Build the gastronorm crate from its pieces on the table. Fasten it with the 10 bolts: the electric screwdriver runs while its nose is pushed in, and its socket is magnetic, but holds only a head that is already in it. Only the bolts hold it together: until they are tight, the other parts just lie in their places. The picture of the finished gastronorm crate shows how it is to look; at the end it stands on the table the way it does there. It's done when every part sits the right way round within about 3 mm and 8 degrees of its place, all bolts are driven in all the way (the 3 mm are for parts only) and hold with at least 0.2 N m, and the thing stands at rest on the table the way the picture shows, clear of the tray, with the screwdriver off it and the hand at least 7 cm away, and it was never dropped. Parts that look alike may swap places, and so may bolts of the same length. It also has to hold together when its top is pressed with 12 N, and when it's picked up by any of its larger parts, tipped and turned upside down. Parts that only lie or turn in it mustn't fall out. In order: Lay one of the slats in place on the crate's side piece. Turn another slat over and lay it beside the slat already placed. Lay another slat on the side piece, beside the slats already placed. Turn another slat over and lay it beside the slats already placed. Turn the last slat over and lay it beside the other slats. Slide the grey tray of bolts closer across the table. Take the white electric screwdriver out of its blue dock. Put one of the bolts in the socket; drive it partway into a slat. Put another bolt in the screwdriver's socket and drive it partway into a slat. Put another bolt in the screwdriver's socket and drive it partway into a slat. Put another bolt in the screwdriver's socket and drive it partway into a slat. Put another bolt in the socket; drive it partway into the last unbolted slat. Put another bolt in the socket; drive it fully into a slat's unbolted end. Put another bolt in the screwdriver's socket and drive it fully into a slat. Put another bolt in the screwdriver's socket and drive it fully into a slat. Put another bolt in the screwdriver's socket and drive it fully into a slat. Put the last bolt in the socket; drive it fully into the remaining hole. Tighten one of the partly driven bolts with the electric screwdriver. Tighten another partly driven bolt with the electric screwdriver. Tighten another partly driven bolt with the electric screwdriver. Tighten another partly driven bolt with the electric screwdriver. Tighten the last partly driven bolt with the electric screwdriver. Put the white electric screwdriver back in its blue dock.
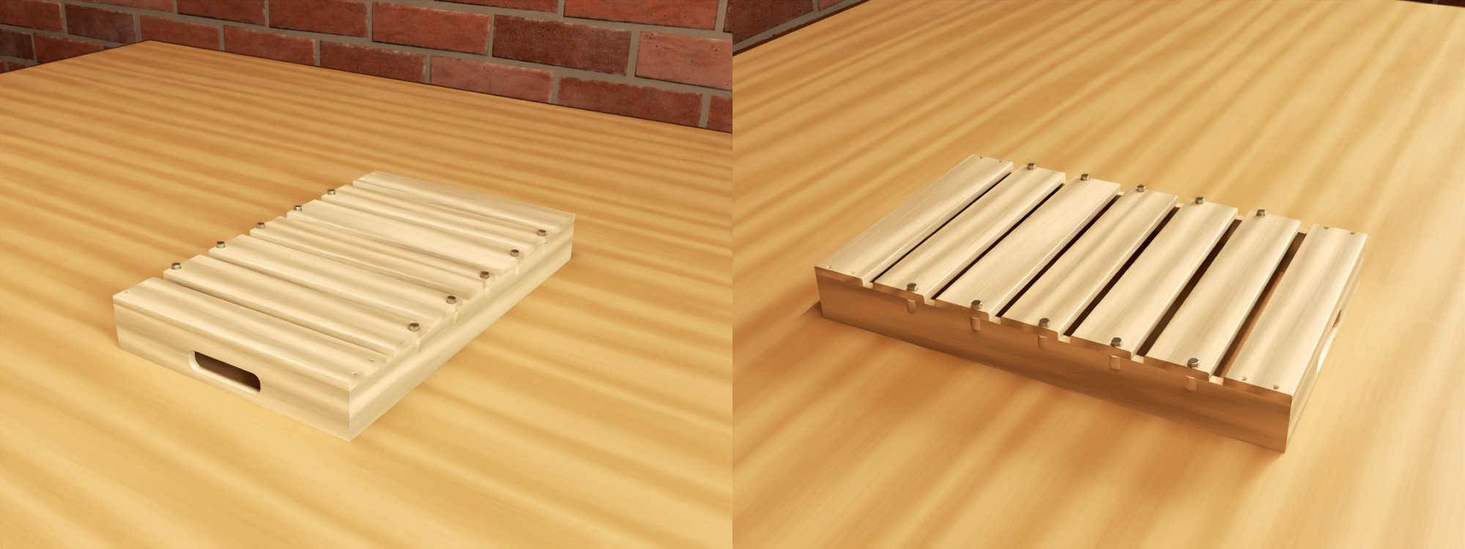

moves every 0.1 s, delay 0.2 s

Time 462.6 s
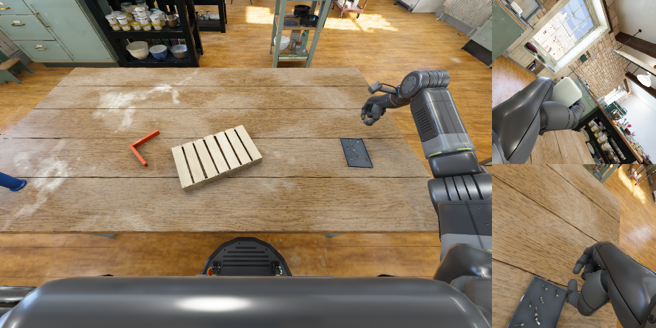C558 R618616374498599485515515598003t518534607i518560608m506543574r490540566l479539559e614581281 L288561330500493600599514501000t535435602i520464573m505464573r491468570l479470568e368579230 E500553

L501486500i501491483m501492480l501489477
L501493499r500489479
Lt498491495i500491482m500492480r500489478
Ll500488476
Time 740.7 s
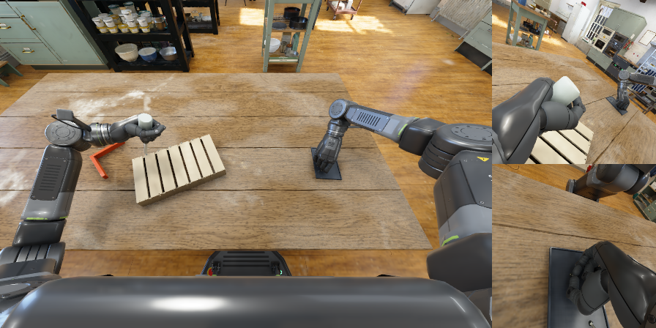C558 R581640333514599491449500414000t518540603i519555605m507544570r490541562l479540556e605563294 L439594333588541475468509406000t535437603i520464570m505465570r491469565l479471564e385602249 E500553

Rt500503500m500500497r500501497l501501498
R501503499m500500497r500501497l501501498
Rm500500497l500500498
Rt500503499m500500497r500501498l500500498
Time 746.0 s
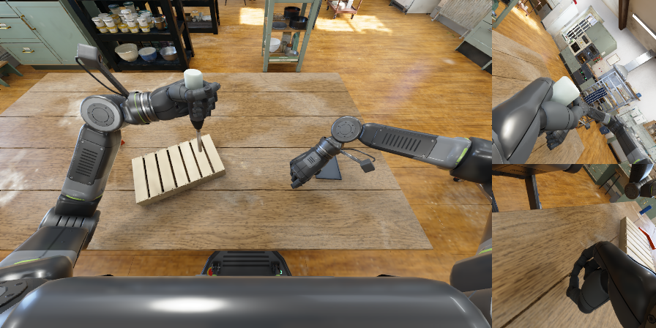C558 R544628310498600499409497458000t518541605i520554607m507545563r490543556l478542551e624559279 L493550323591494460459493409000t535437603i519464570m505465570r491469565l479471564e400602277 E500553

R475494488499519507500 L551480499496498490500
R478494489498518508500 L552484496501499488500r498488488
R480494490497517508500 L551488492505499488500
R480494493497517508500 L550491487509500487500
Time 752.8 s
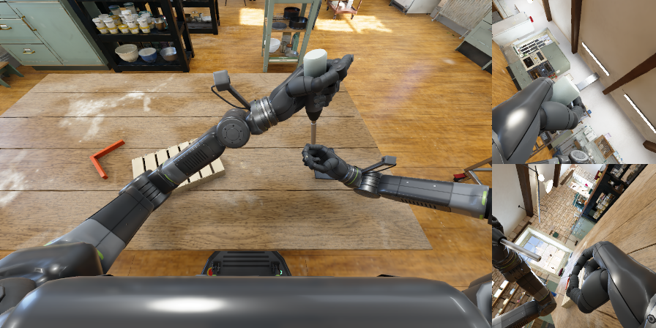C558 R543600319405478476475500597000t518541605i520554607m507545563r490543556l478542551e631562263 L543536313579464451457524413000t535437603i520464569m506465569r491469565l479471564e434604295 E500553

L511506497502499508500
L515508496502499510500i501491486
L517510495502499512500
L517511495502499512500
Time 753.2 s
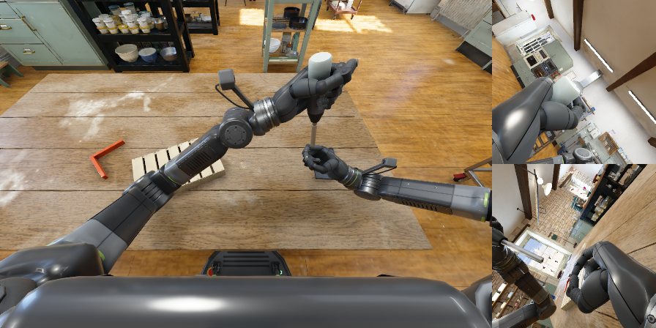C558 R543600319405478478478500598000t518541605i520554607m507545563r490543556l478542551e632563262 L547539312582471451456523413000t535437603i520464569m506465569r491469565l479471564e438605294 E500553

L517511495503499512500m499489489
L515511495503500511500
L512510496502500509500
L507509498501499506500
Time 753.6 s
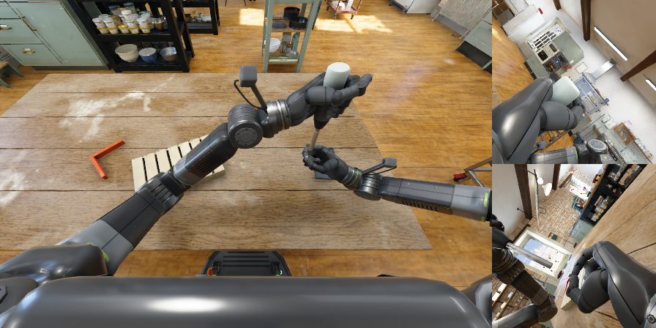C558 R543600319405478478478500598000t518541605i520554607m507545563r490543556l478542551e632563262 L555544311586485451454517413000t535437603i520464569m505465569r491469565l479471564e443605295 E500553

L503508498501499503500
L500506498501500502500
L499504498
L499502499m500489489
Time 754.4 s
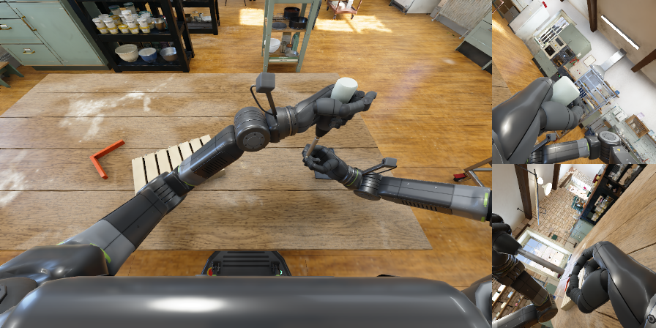C558 R543600319405478478478500597000t518541605i520554607m507545563r490543556l478542551e632563262 L558550310587492451453515413000t535437603i520464569m505465569r491469565l479471564e444605294 E500553

R499498499 Lr499488488
hold
hold
Li500491486
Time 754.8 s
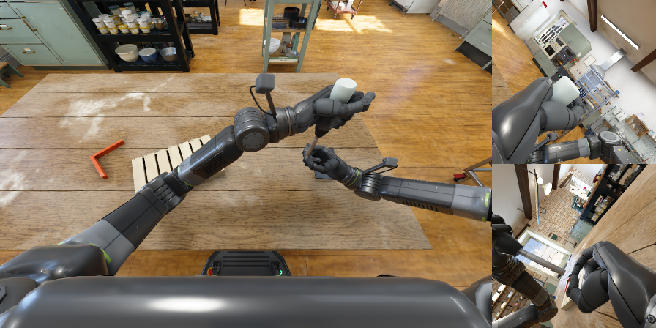C558 R543600319405478478478500597000t518541605i520554607m507545563r490543556l478542551e632562262 L558550310587492451453515413000t535437603i519464569m505465569r491469565l479471564e443605294 E500553

hold
L499498499
hold
hold
L499498499
Li501491486
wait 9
Li502491487
L499499499
L499500499m500489489
L500502499
L499503499
L499503500
L499502500
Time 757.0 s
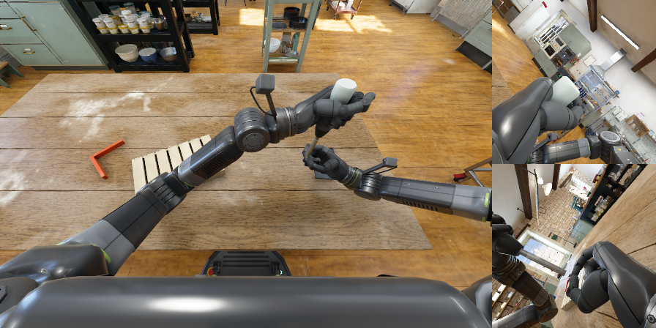C558 R543600319405478478478500597000t518541605i520554607m507545563r490543556l478542551e632562262 L558551310587492451453515413000t535437603i520464569m506465569r491469565l479471564e443606294 E500553

L500502499
Li501491486
L499500499r498488488
Rt501504498 L499499499
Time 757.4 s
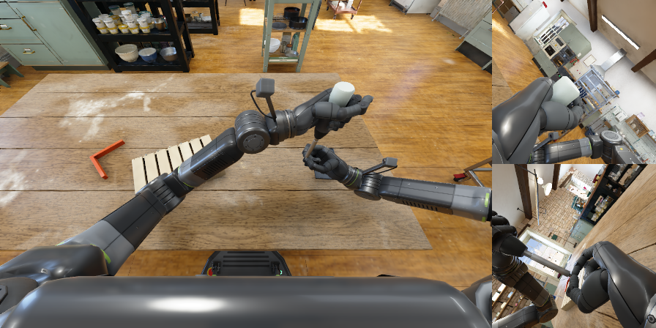C558 R543600319405478478478500597000t518541605i520554607m507545563r490543556l478542551e632562262 L558553310587492451453515413000t535437603i520463569m506465569r491469565l479471564e443606293 E500553

hold
L499498499
L498496499
L498494499
L498491499
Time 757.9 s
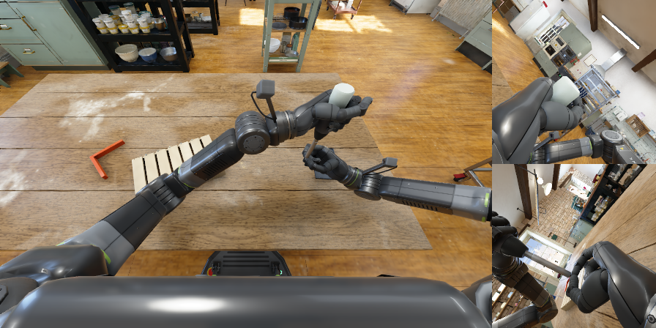C558 R543600319405478478478500597000t519541605i520554607m507545563r490543556l478542551e632562262 L558553310587492451453515413000t535437603i520464569m506465569r491469565l479471564e443606294 E500553

L499489499
L499488499
L499489499
Rt499504498i500497499 L499493499
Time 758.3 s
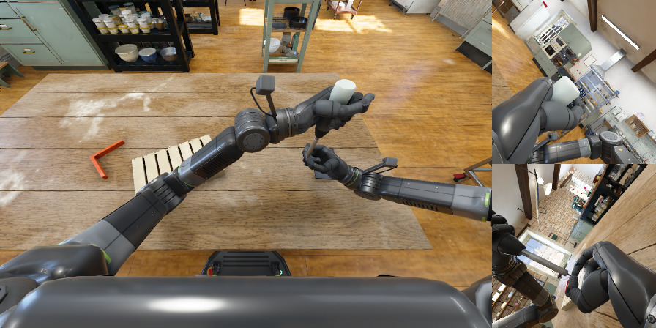C558 R543599319405478478478500597000t519541605i520553606m507545563r490543556l478542551e632562262 L558550310587492451453515413000t535437603i520464569m506465569r491469565l479471564e444605294 E500553

L499496499i500491486
hold
Rt500505498i501496499 L499499499
Ll499489483
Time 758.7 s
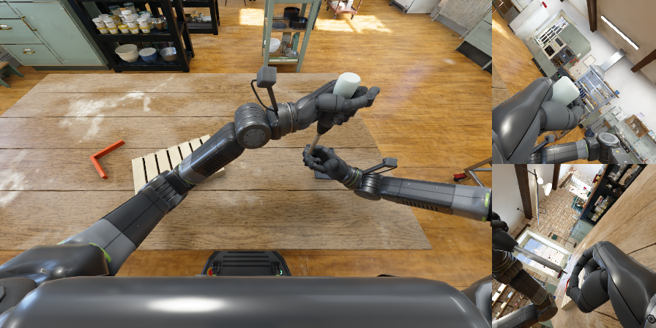C558 R543600319405478478478500598000t518542605i519552606m507545563r490543556l478542551e632562262 L558548310587492451453515413000t535437603i519464569m506465569r491469565l479471564e445604295 E500553

Li501491486
Rt500506497i500495498
hold
hold
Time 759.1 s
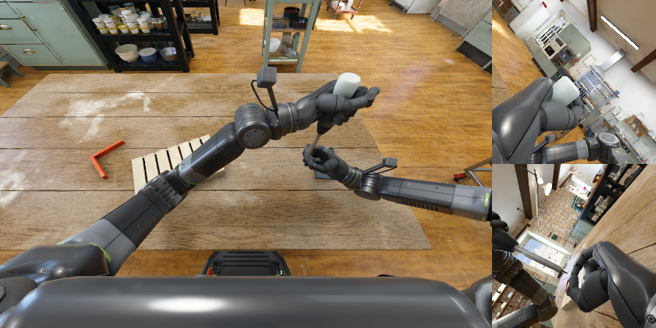C558 R543600319405478478478500597000t519542606i520552607m507545563r490543556l478542551e632562262 L558548310587492451453515413000t535437603i520464569m506465569r491469565l478471564e445604295 E500553

Ri501495497
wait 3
Lr499487488
hold
Ll500488483
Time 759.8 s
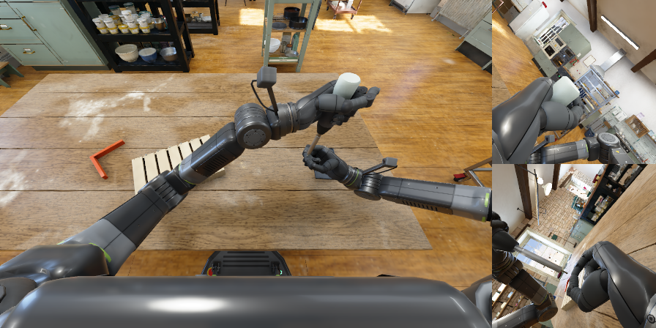C558 R543600319405478478478500597000t518542606i519551607m507545563r490543556l478542551e632562262 L558548310587492451453515413000t535437603i520464569m506465569r491469565l478471564e445605295 E500553

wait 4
Li502491486
hold
hold
Li501491486
hold
hold
hold
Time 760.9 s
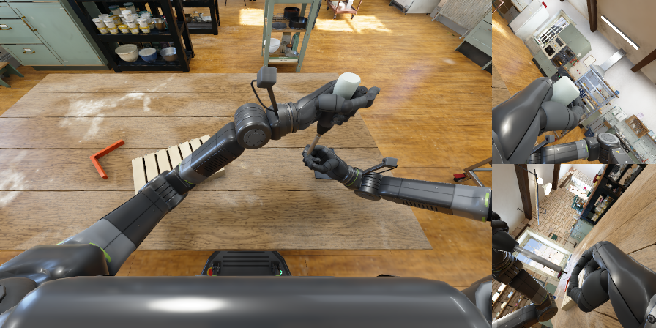C558 R543600319405478478478500597000t518542606i519551607m507545563r490543556l478542551e632562262 L558548310587492451453515413000t535437603i520464569m506465569r491469565l479471564e445604295 E500553

Ll499489484
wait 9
Lr498488489
hold
Lm499489489
hold
hold
hold
Li500491486l499489484
Lr498488488
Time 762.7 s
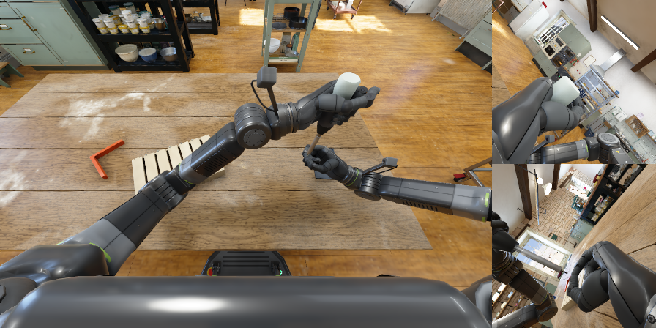C558 R543600319405478478478500597000t518542606i519551607m507545563r490543556l478542551e632562262 L558548310587492451453515413000t535437603i520464569m505465569r491469565l479471564e445604295 E500553

hold
Li501491486
hold
hold
Lm500489489
hold
Lr499488488
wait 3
R498499500501500499500 L496498499500500501500
R497500502501501497500 L490499499499499502500
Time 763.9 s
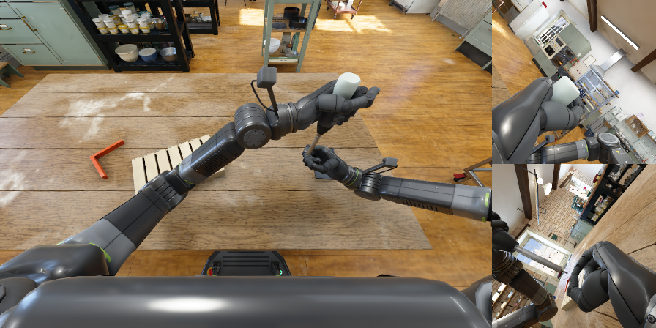C558 R543600319405478478478500597000t518542606i519551607m507545563r490543556l478542551e632562262 L558548310587492451453515413000t535437603i520464569m505465569r491469565l478471564e445604295 E500553

R494501505503502494500 L480499499497498504500
R490502508505502491500 L468498499494497506500e474498500
R487503511507503488500 L457498499491497508500e460491503
R486505513508504485500 L450499499490497509500
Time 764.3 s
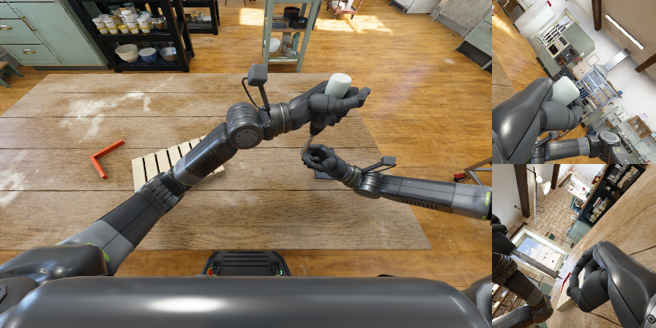C558 R541601321403486480480498598000t518542606i519551607m507545563r490543556l478542551e631562262 L551548310589494454454508411000t535437603i520464569m505465569r491469565l478471564e439605294 E500553

R488506514509504484500 L447502500489498508500e457497492
R490507514510504483500 L447503500489499506500
R492508514510505483500 L447505499490500503500i502491486m500489490
R493509513509505484500 L447506499491501500500
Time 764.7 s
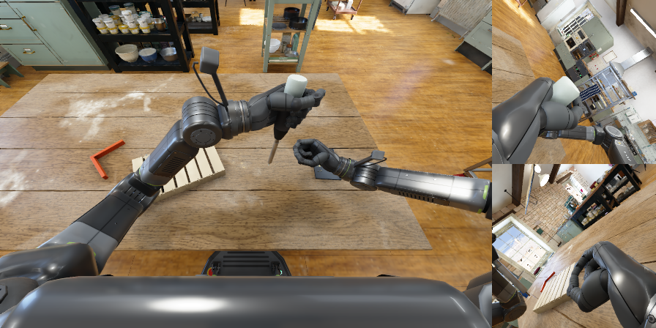C558 R537605327402510484483490598000t518542606i519551607m507545563r490543556l478542551e631562265 L530550311591496458458489410000t535437603i520464569m505465569r491469565l478471564e421604291 E500553

R496512512509505484500 L445508498492502498500l500488483
R500514512510505483500 L444509497494503497500i501491486
R505516512510505484500 L445509496497502495500
R510518512509506484500 L447510495499501494500
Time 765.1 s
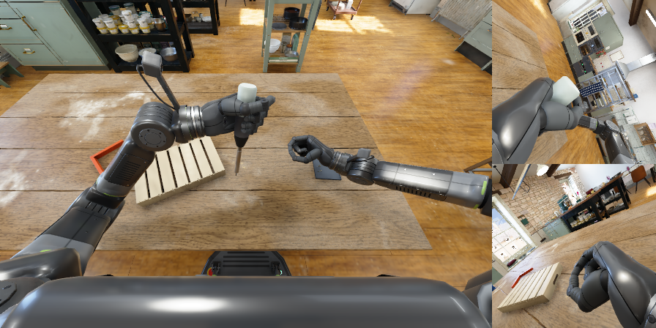C558 R535611333406534494487480597000t518542606i519551607m507545563r490543556l478542551e631563265 L509553311590489458457479412000t535437603i520464569m506465569r491469565l479471564e401603278 E500553

R514519511508506484500 L449512493501500495500
R520520510508506483500 L449513492503499495500
R524521509507506483500 L448514490506498496500e491513444
R527521507506506483500 L449515490508497497500m500489489
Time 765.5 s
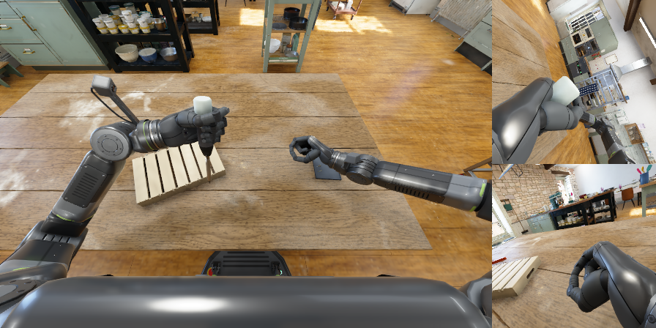C557 R542620338416554506489472595000t518542606i519551607m507545563r490543556l478542551e631566263 L488558309589483459456483412000t535437603i520464569m506465569r491469565l479471564e388604257 E500553

R527519504505506483500 L451514490509496497500
R525515502503505484500 L454513490509495498500r499487489
R523511500501504484500 L456512490510495499500l499489484
R523505500500503483500 L455514490511494500500
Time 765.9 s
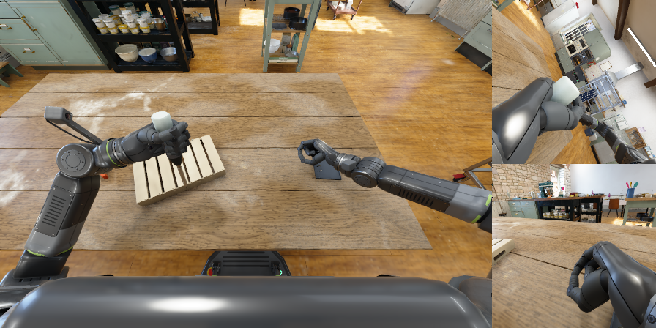C558 R553628341432572516489468594000t518542606i519551607m507545563r490543556l478542551e633571255 L468564305591484463461494408000t535437603i520464569m506465569r491469565l479471563e389609236 E500553

R523502499498503482500 L453516489512493500500
R521497499497502481500 L455518489512493501500
R518495497496501481500 L461517491510494501500
R516491497496500481500 L472517495508496501500
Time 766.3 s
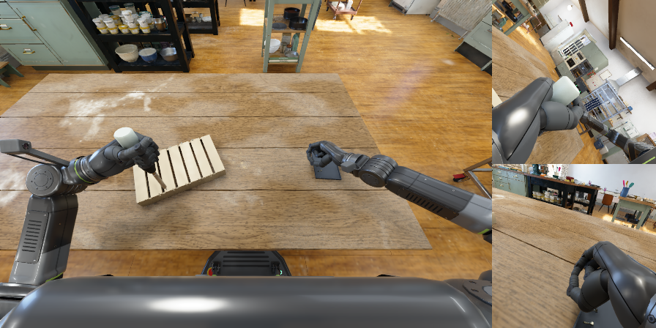C557 R563631340453587516485474595000t518542606i519551607m507545563r490543556l478542551e633573249 L450571301595490470471508405000t535437603i520463569m506465569r491469565l479471563e394612222 E500553

R513490495495500482500 L483516497505498500500
R511488495494499482500 L492514499r498488489
R510487494493498482500 L497511500
R508487493493498483500 L500507501501500501500i500491486l499489484
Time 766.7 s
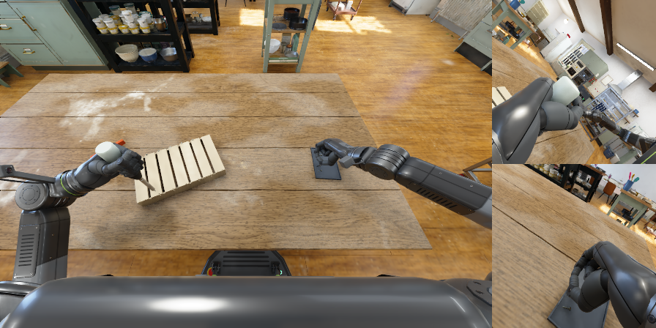C558 R570626334477597510478485596000t518542606i519551607m507545563r490543556l478542551e636568247 L443577294596492475476515404000t535437603i520463569m506465569r491469565l479471563e401614211 E500553

R507488494494498486500 L500504501
R505491495496499490500 L500502500m500488490
R503494497497499493500
R501497498 L500500500i501491486
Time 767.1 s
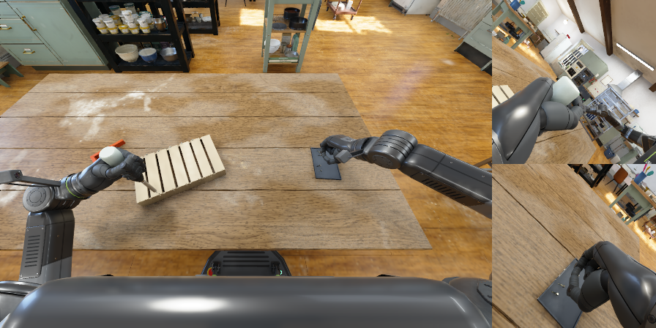C558 R574622331496600502474498597000t518542606i519551607m507545563r490543556l478542551e636566250 L442579294596492475476516404000t535437603i520464569m506465569r491469565l478471563e402614211 E500553

hold
hold
hold
Lm499489490
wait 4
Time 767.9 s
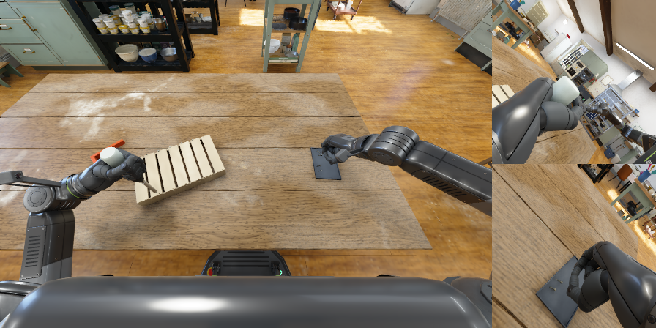C558 R574621331499600500473500596000t518542606i519551607m507545563r490543556l478542551e636566250 L442579294596492475476516404000t535437603i520464569m505465569r491469565l478471563e402614210 E500553

hold
L500500500
L500502500
L501504500
L501504501
L501504501
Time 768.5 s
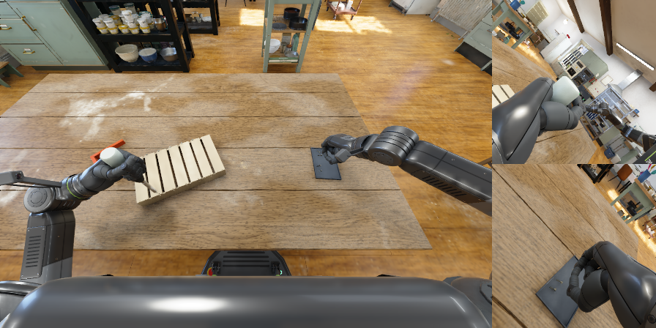C558 R574621331499600500473500596000t518542606i519551607m507545563r490543556l478542551e636566250 L442580293596492475476516404000t535437603i520464569m505465569r491469565l478471563e403614210 E500553

L501503501
L501502500
L500502500
hold
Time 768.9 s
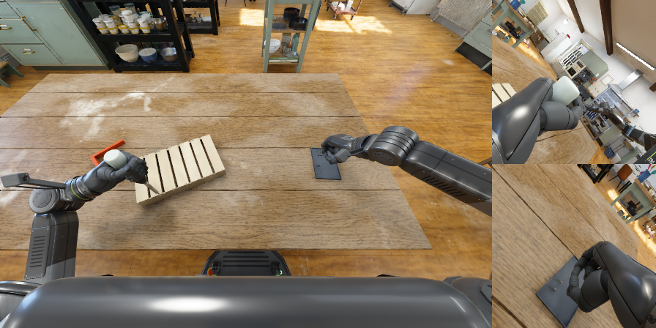C558 R574621331499600500473500596000t518542606i519551607m507545563r490543556l478542551e636566250 L443582294596492475476516404000t535437603i520464569m505465569r491469565l478471563e403615210 E500553

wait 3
Lm500489490
hold
hold
L500500501
hold
L500501501
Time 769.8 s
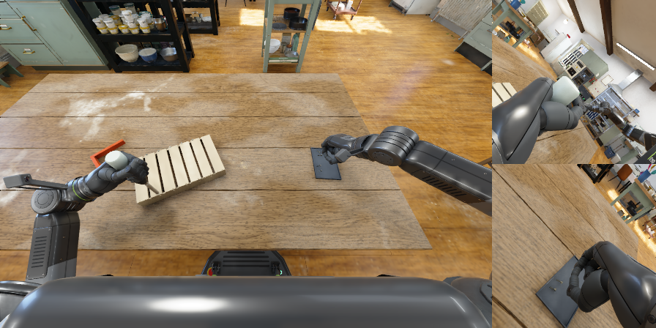C558 R574621331499600500473500596000t518542606i519551607m507545563r490543556l478542551e636566250 L443583294596492475476516404000t535437603i520464569m505465569r491469565l478471563e404615210 E500553

hold
L500501501
L499501501
hold
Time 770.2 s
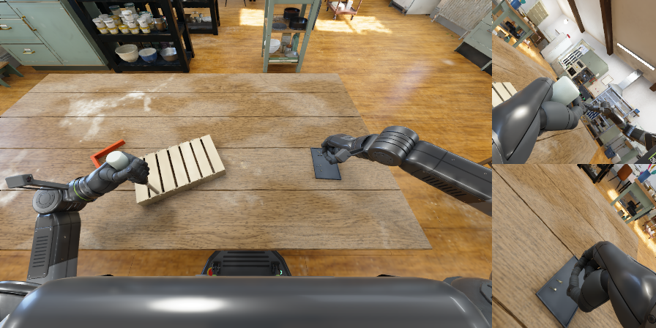C558 R574621331499600500473500596000t518542606i519551607m507545563r490543556l478542551e636566250 L443583294596492475476516404000t535437603i520464569m505465569r491469565l478471563e404615210 E500553

L500500499
L501500499
L502500500
L501499502l500488484
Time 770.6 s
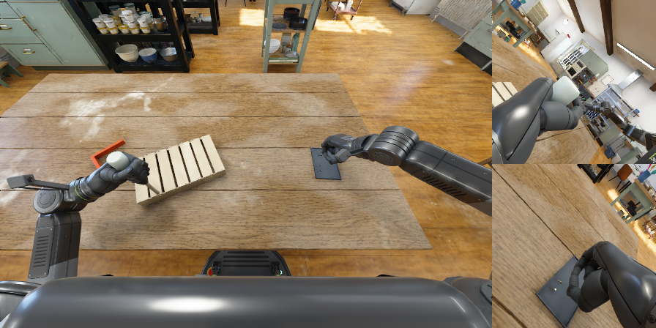C558 R574621331499600500473500596000t518542606i519551607m507545563r490543556l478542551e636566250 L443584294596492475476516404000t535437603i520464569m505465569r491469565l478471563e404615210 E500553

hold
L499499501
L499499500500500500500
L499499499
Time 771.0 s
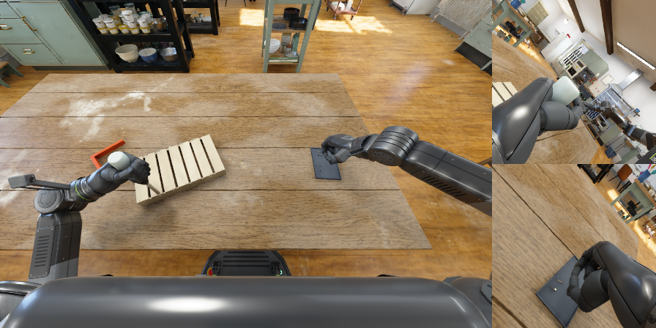C558 R574621331499600500473500596000t518542606i519551607m507545563r490543556l478542551e636566250 L443584294596492475476516404000t535437603i520463569m505465569r491469565l479470563e404615210 E500553

L500499499
hold
L500499500
Ll499489484
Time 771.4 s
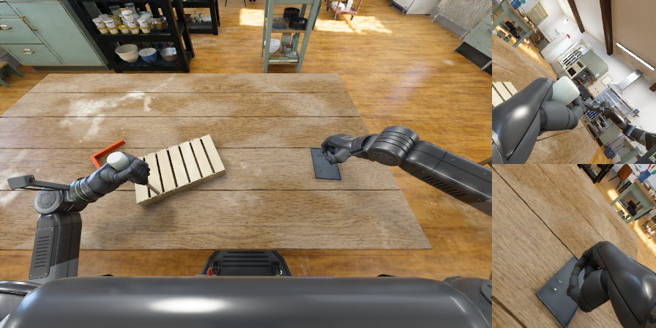C557 R574622334499600500475500597000t518542606i519551607m507545563r490543556l478542551e634567253 L442585299596492474475516404000t535437603i520463569m505465569r491469565l479470564e402616216 E500553

hold
Li502491486
hold
hold
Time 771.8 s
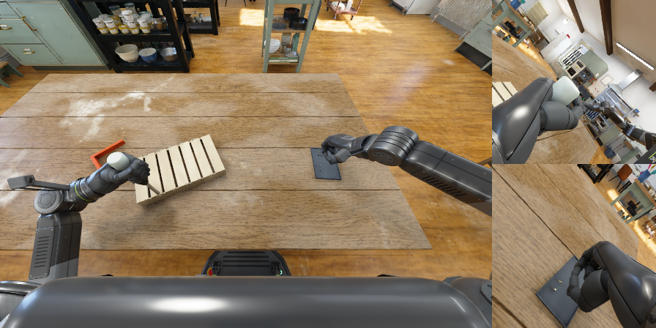C557 R574622334499600500475500597000t518542606i519551607m507545563r490543556l478542551e634567253 L442585299596492473475516405000t535437603i520464569m505465569r491469565l479470563e402616216 E500553

hold
Li501491486
hold
hold
hold
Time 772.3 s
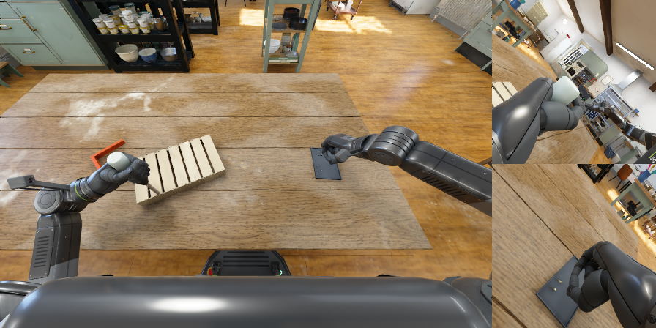C557 R574622334499600500475500597000t518542606i519551607m507545563r490543556l478542551e634567253 L442585299596492473475516405000t535437603i520464569m505465569r491469565l479470563e402616216 E500553

L500498501
L500497501
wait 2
L500500500
L500501500i500491486
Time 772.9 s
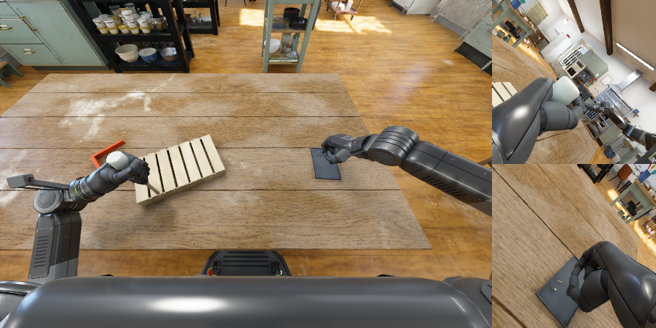C558 R574621331499600500473500596000t518542606i519551607m507545563r490543556l478542551e636566250 L443583294596492475476516404000t535437603i520463569m505465569r491469565l479471563e404615210 E500553

L501501501
L500500502
hold
L498500501
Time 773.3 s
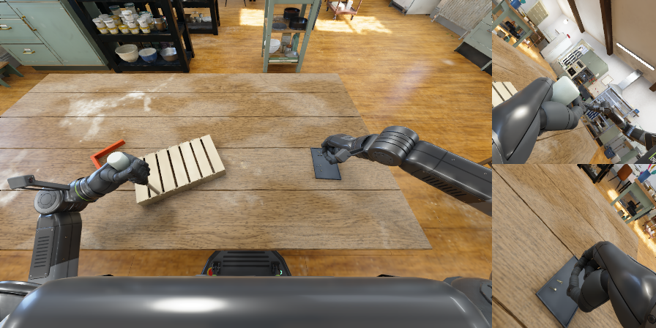C558 R574621331499600500473500596000t518542606i519551607m507545563r490543556l478542551e636566250 L443584294596492475476516404000t535437603i520463569m505465569r491469565l479471563e404615210 E500553

L499500500
hold
L501500500
L501500501
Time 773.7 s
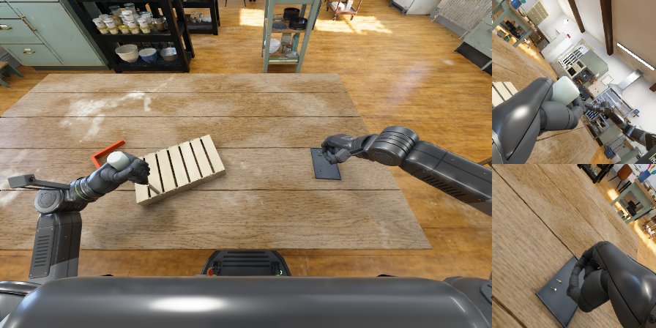C558 R574621331499600500473500596000t518542606i519551607m507545563r490543556l478542551e636566250 L443584294596492475476516404000t535437603i520463569m505465569r491469565l479470563e404615210 E500553

L500500502i501491486
hold
hold
L499500501500500500500
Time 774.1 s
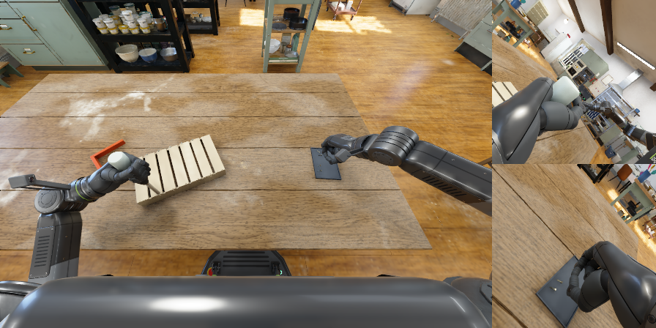C558 R574621331499600500473500596000t518542606i519551607m507545563r490543556l478542551e636566250 L443584294597492475476515404000t535437603i520463569m506465569r491469565l479470563e404615210 E500553

hold
hold
hold
hold
hold
hold
hold
hold
hold
hold
hold
hold
Ll499489483
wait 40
L499499500
L499498500
hold
hold
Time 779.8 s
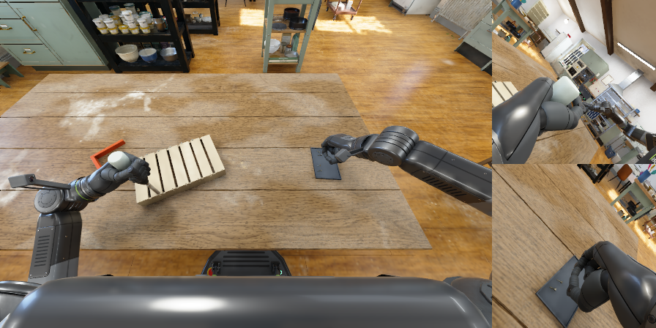C558 R574621331499600500473500596000t518542606i519551607m507545563r490543556l478542551e636566250 L443584294596492475476515404000t535437603i520464569m506465569r491469565l478471563e404615210 E500553

L499499500
L500499499
L501499499
hold
